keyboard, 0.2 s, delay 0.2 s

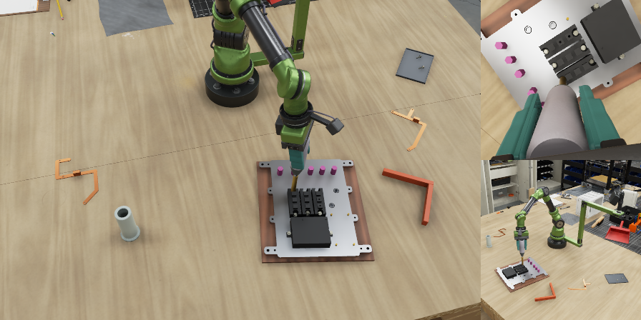R 143 849 660, 16 98 -6, -34 0 -94, 39. Camera 1033, 0 79 61, 100 0 0

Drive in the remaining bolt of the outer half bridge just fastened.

> f3 x9
